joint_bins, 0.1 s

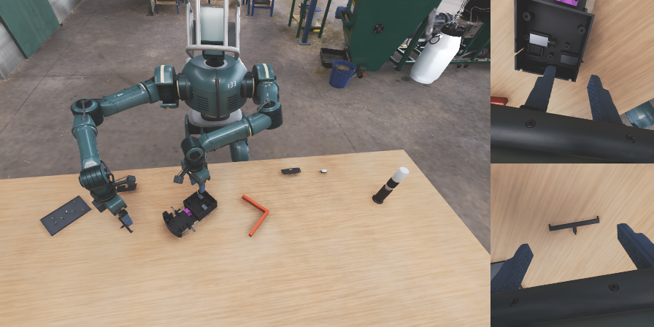R joints 97 56 -101 76 -85 86 -113, 527 -392 85, 0 0 -100, 74 67 0, 108. L joints 102 -7 -103 70 -75 81 21, 451 -109 101, 1 0 -100, -80 -61 0, 42. Torso joints 277. Base. Camera 1002 -57 863, -64 15 -75, 16 99 6

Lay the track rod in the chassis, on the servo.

128 127 128 127 128 128 128 250 128 128 128 128 128 128 128 97 128 128 128 128
